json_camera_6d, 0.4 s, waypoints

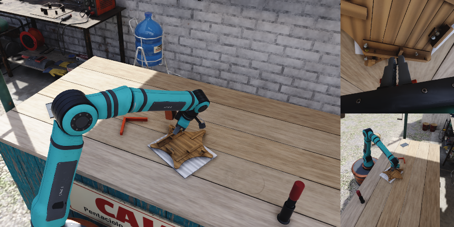R 28 87 1368, -42 63 65, -31 57 -76, 6. Base. Camera 1732, 2 -79 -61
{"arm": {"position": [0.028, 0.087, 1.368], "rotation": [0.851, 0.523, 0.044, -0.310, 0.570, -0.761], "gripper": 0.006}, "base": [0.000, 0.000, 0.000]}

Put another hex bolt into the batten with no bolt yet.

{"arm": {"position": [0.127, 0.123, 1.352], "rotation": [0.792, 0.565, 0.232, -0.193, 0.592, -0.783], "gripper": 0.000}, "base": [0.000, 0.000, 0.000]}
